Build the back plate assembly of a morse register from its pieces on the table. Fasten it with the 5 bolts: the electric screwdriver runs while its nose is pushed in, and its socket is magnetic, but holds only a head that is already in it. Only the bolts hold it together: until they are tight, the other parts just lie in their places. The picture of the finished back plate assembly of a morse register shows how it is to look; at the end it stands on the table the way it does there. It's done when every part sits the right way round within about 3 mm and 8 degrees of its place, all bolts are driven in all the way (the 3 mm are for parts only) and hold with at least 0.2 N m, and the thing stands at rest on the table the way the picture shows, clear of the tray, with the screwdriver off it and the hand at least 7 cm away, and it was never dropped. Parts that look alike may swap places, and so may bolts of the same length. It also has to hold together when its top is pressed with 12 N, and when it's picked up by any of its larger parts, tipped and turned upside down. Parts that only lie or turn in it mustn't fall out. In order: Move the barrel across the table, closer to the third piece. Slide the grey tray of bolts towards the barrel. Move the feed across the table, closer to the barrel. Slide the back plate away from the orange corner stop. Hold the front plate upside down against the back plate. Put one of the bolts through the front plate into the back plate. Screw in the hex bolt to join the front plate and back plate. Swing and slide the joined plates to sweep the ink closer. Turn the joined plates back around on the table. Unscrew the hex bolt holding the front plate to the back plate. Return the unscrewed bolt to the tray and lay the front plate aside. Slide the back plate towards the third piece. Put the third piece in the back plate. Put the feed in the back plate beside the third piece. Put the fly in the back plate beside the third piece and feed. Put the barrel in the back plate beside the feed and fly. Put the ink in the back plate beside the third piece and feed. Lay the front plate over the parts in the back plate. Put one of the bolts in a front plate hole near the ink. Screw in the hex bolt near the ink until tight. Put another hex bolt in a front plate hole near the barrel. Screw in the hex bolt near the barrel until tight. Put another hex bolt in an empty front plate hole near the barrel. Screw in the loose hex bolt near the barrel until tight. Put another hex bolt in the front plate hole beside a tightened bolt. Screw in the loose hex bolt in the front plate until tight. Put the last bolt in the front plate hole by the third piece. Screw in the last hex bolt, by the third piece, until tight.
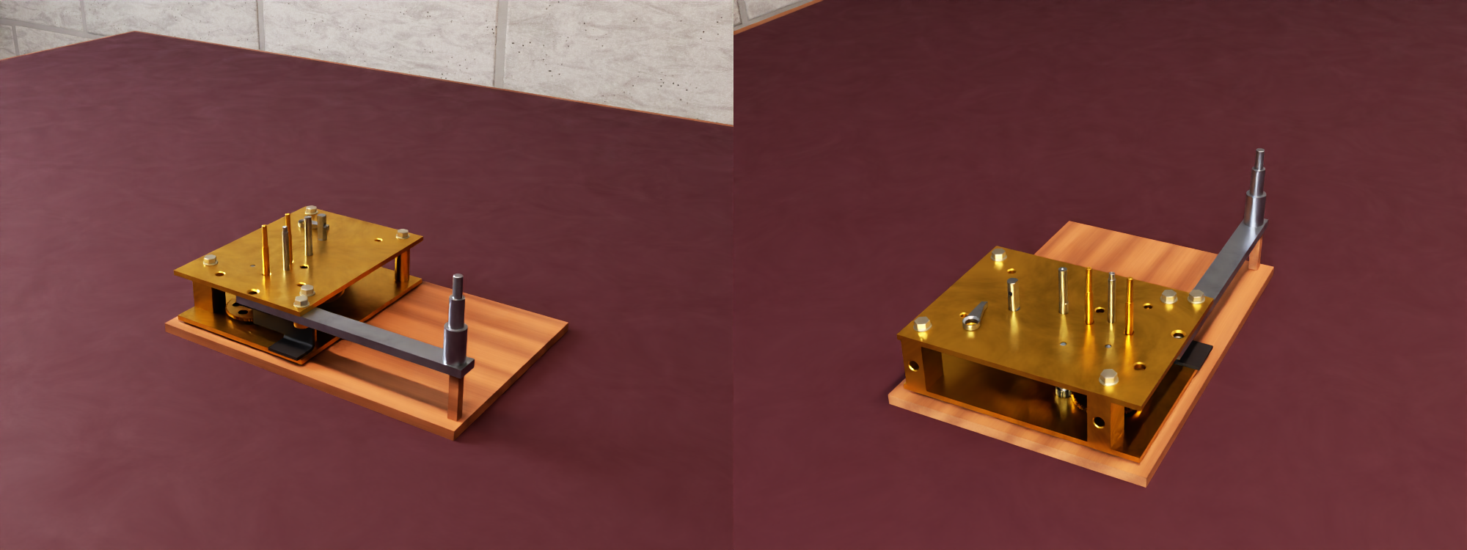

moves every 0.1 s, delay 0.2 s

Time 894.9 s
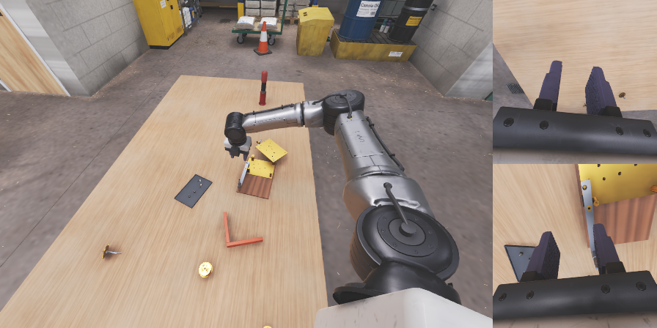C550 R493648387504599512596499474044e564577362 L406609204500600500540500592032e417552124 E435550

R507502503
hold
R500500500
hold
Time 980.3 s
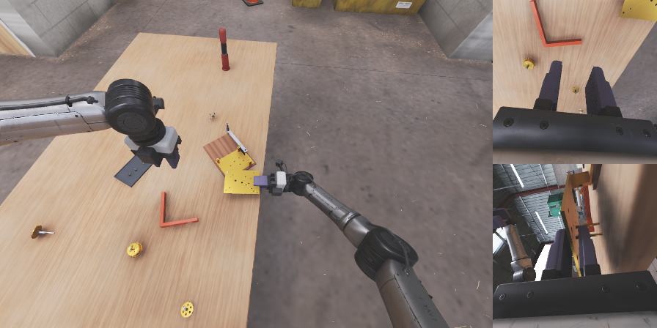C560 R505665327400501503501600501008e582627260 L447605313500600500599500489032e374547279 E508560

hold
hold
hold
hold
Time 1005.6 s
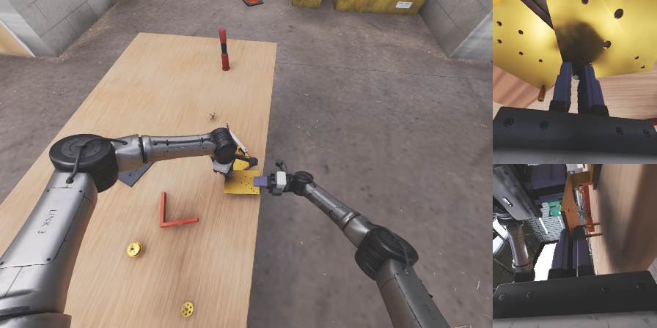C560 R505665327400500503500600501003e582626260 L480664337500600499456499410012e414586300 E508560

L500501500500559500500e501497501
L500499500500559500500
L501500500500559500500
L500500500500559500500e501497501
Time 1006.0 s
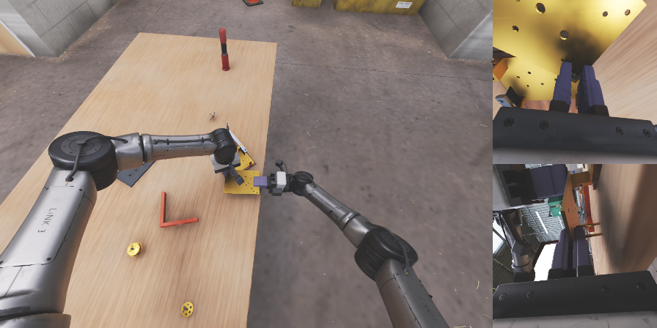C560 R505666327400500503501600501003e581627260 L480665337499600500403499476012e414584301 E508560

L500500499500559500500
L500500500500559500500
L500500500500559500500e502496501
L500500500500559500500
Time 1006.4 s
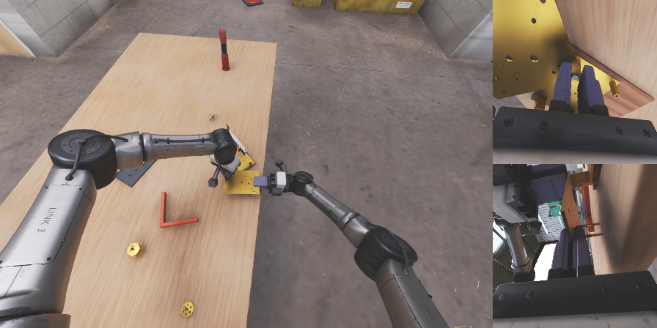C560 R505666327400500503500600501003e581626260 L480664336499600500419500559012e415583301 E508560

L501500500500559500500
L500500499500559500500e501498501
L500500500500558500500
L500500501500558500500
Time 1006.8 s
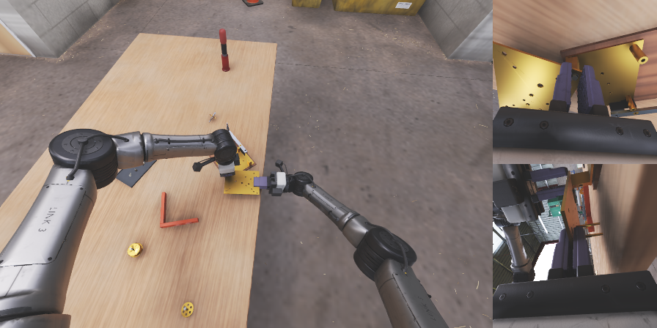C560 R505666327400500503500600501003e581627260 L479665336500600500493500600012e415583301 E508560

L500501500500559500500e501497501
L500500500500559500500
L500500500500559500500
L500500500500559500500e500497501
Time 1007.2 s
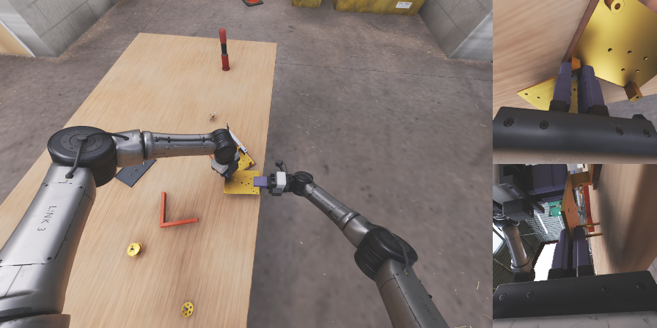C560 R505665327400500503500600501003e581626260 L479664337500600500572500570012e416581301 E508560

Re500499501 L500500500500559500500
L500499500500559500500
L500500500500559500500
L499501500500550500497
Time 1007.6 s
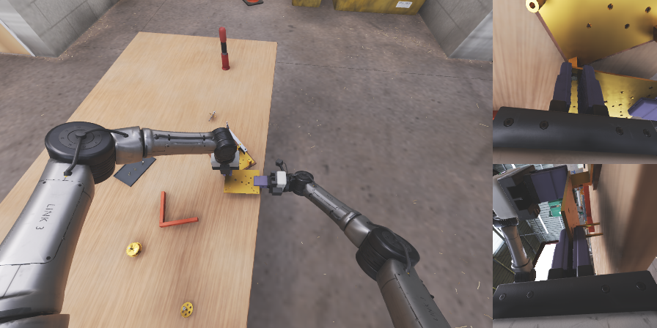C560 R505665327400500503500600501003e582627260 L479664337500600500599500490012e416580302 E508560

L500500500500527499497
L500500500500508500497
L500500500500501500497
L500499500500500500497
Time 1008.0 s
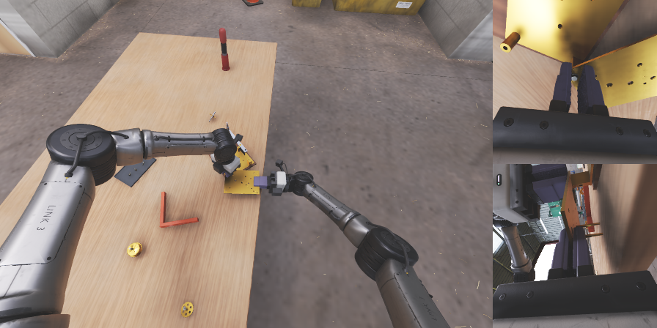C560 R505665327400500503500600501003e582626260 L479664337501600500578499438012e416580302 E508560

L500500500500500500497
hold
hold
L500500500500490500500
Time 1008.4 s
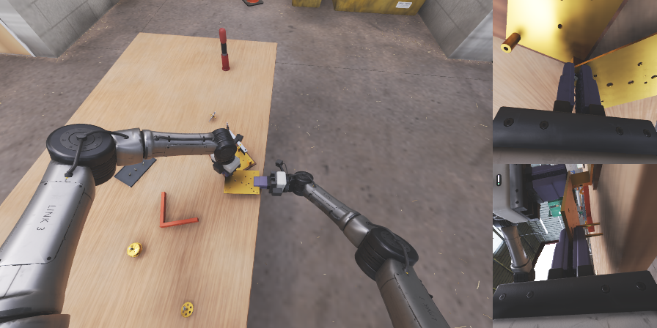C560 R505665327400500503500600501003e582626260 L479664337500600500578500437006e416580302 E508560

L500500500500468500500e501499500
L500500500500450500500
L500500500500443500500e500500500
L500500500500441500500
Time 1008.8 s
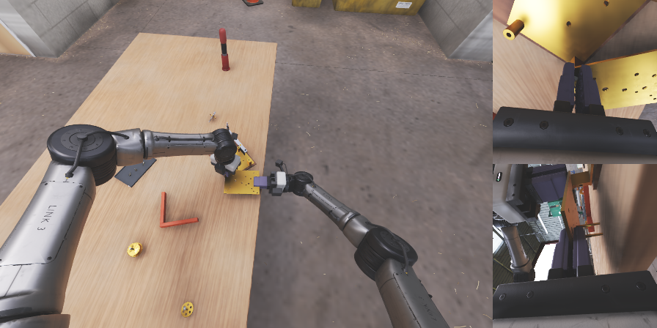C560 R505666327400501503501600501003e581627260 L479665337500600500593500464006e416581302 E508560

L500500500500441500500e499501500
L500500500500441500500
L500500500500441500500e500501500
L500500500500441500500
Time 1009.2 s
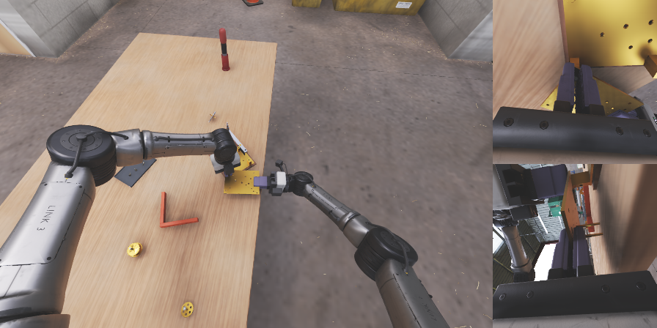C560 R505665327400500503500600501003e581626260 L479664337500600500588500547006e416580302 E508560

L500500500500441500500
L500500500500441500500e500501500
L500500500500441500500
L500500500500441500500
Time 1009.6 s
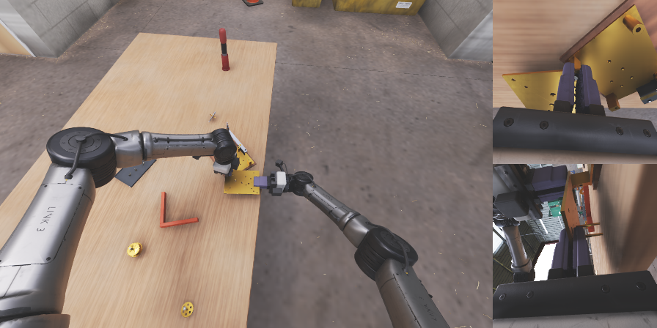C560 R505665327400500503500600501003e581626260 L479664336500600500520500598006e415582301 E508560

L500500500500441500500e500501500
L501499500500441500500
L500499500500441500500
L500499501500441500500e499502500
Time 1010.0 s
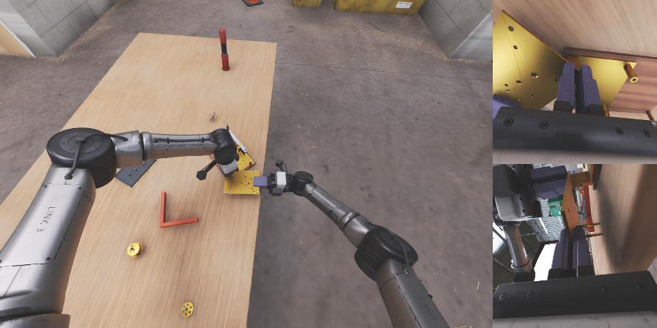C560 R505665327400500503500600501003e581626260 L479664336499600500438499578006e415582301 E508560

L500499501500441500500
L500499500500441500500
L500499500500441500500e500502499
L500500501500441500500
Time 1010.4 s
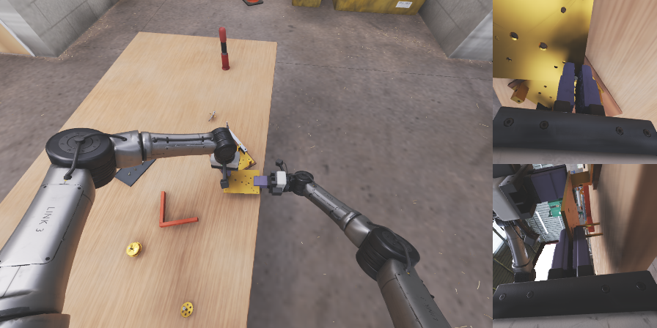C560 R505664327400500503500600501003e582626260 L480663337499600500400499503006e414582301 E508560

L500500501500441500500e499501499
L500500501500441500500
L500500501500441500500
L500500501501450500506e498502499
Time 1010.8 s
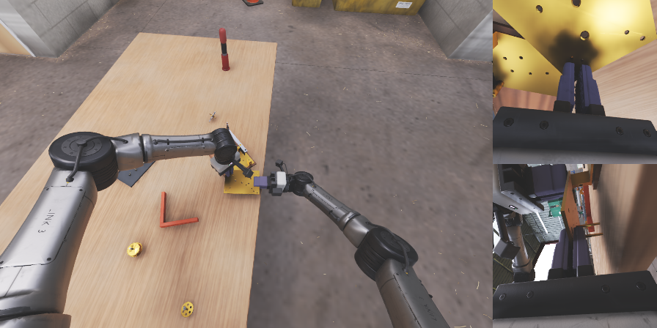C560 R505665327400500503500600501003e581626260 L480664337499600499434499425006e414584301 E508560

L500500501501472500500
hold
hold
L500500499500510500500
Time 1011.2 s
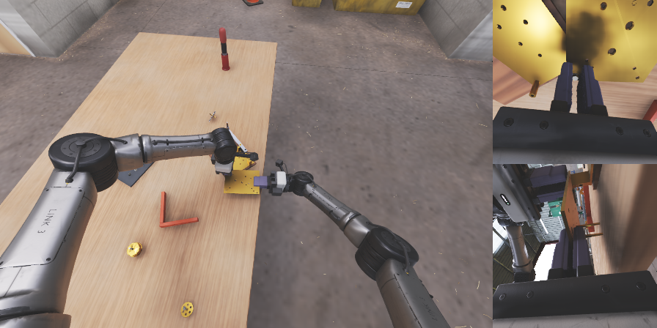C560 R505665327400500503500600501003e582626260 L480664338500600500485500401012e414585300 E508560

L500500499500532500500
L500500500500550500500e501496501
L500500500500558500500
L500499501500559500500
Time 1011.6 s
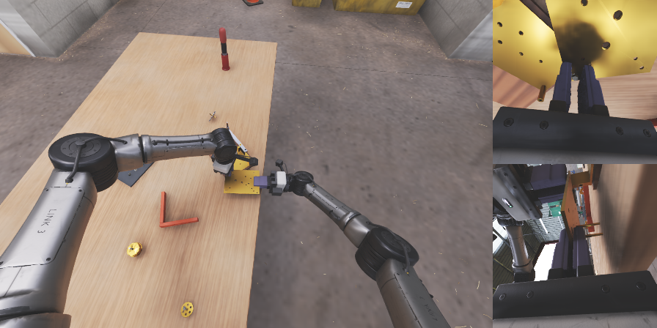C560 R505665327400500503500600501003e582626260 L480664337500600500456500410012e414585300 E508560

L500500500500559500500e502496501
L500500500500559500500
L500500500500559500500
L500501500500559500500e501497501
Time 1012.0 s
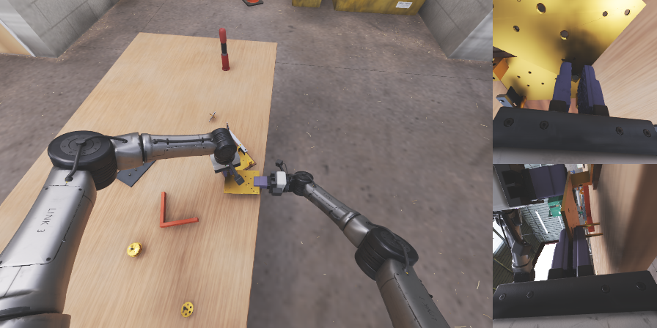C560 R505665327400500503500600501003e582626260 L480664337500600500403500476012e414584301 E508560

L500500499500559500500
L501499500500558500500
L500500500500559500500e502496501
L500500500500559500500
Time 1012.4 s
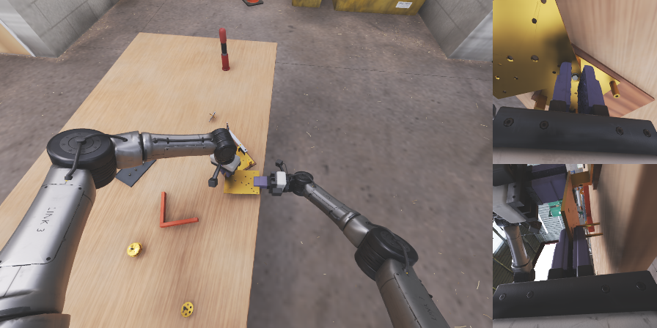C560 R505665327400500503500600501003e582626260 L480664336500600500419500559012e415583301 E508560

L500500500500559500500
L500500500500559500500e501498501
L500500500500559500500
L500500500501559500500
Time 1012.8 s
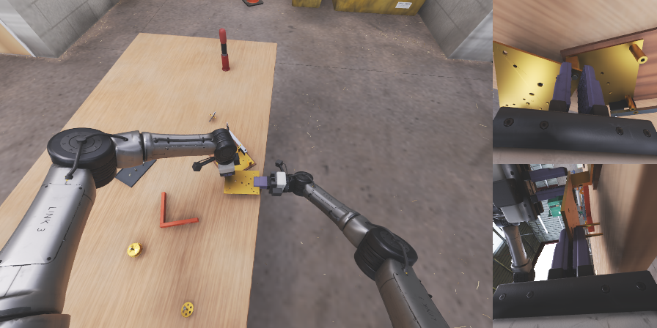C560 R505666327400500503500600501003e581626260 L479665336500600500493500600012e415582301 E508560

L500500500501559500500e501497501
L500500500500559500500
L500500501500559500500
L500500500500559500500e501497501
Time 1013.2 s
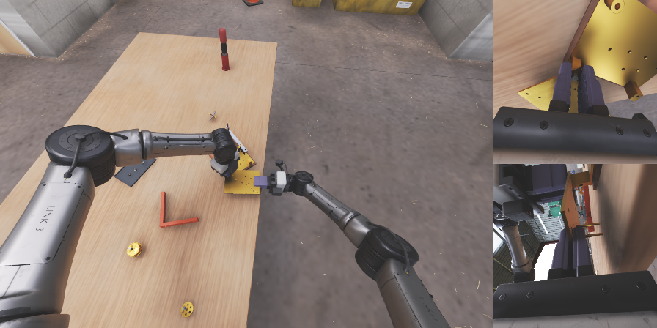C560 R505665327400500503500600501003e582626260 L479664336500600501572499569012e415581302 E508560

L500500500500558500500
L500499500500558500500
L499500500500559500500e501498500
L499501500500550500497
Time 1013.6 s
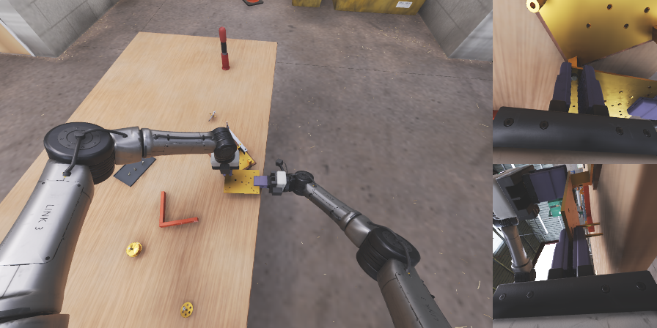C560 R505664327400500503500600501003e582626260 L479663337501600500599499490012e416579302 E508560

L500500501500528500505
hold
hold
L500500500500500500497
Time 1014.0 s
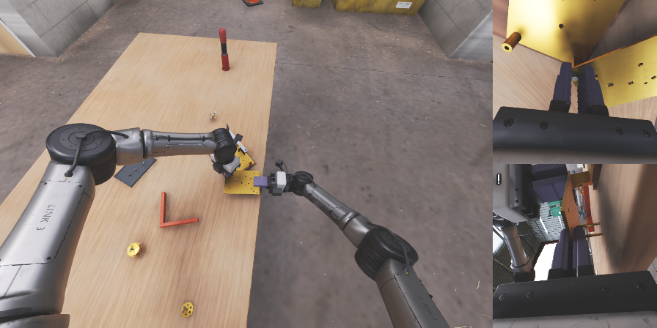C560 R505665327400500503500600501003e582626260 L479664337500600499578499437008e416580302 E508560

hold
hold
hold
hold
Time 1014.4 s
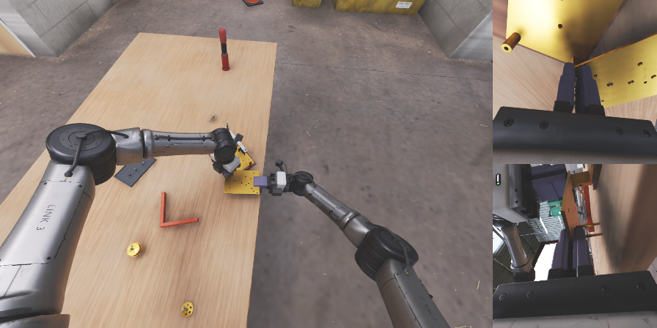C560 R505665327400500503500600501003e582626260 L479664337500600499578499437006e416580302 E508560

hold
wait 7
L500500500500485500500
L500500500500461500500e500499500
L500500500500446500500
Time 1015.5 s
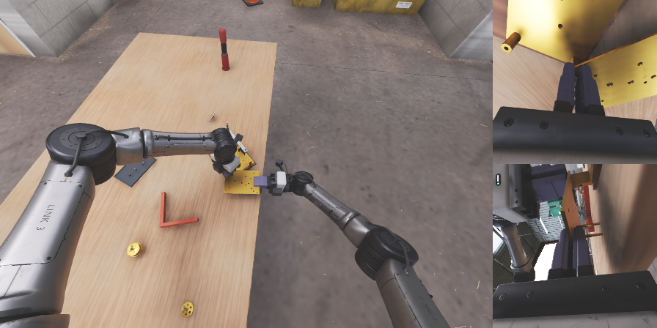C560 R505665327400500503500600501003e582626260 L479664337500600499579499439006e416580302 E508560

L500500500500442500500
L500500500500441500500e500501500
L501500500500441500500
L501500500500441500500
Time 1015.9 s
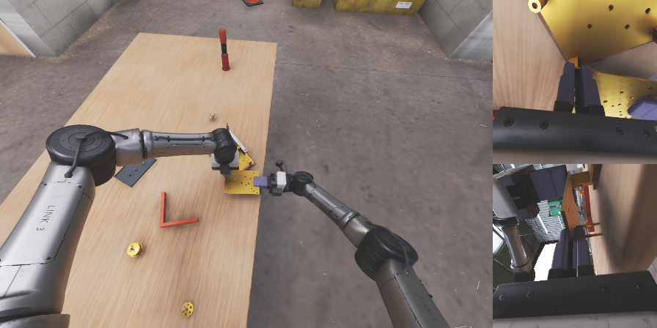C560 R505665327400500503500600501003e581626260 L479664337501600500599499512006e415581302 E508560

L501500500500441500500e500501500
L501500500500441500500
L501500500500441500500
L501499500500441500500e500501500
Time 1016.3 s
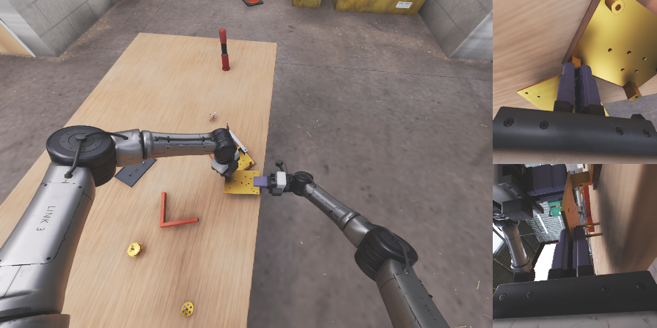C560 R505665327400500503500600501003e582626260 L479664336500600500554500584006e415581302 E508560

L500499500500441500500
L500499500500441500500
L500499500500441500500e499501500
L501499501500441500500
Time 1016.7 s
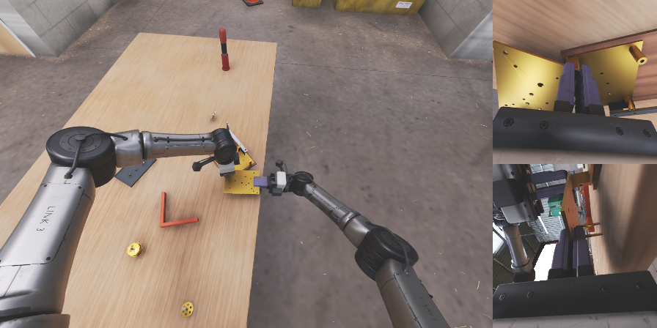C560 R505665327400500503500600501003e582626260 L479664336499600500470500596006e415581301 E508560

L501499501500441500500
L501499501500441500500e499501499
L501499501500441500500
L501499501501441500500
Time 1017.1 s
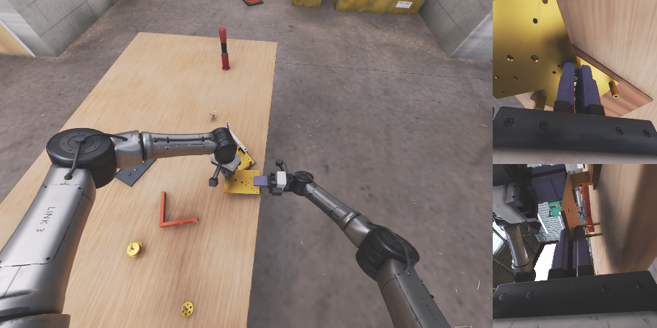C560 R505665327400500503500600501003e582626260 L480663336499600500408499539006e415582301 E508560

L501499501501441500500e499502499
L500499501500441499500
L500499501500441499500e498501499
L500499501500441500500
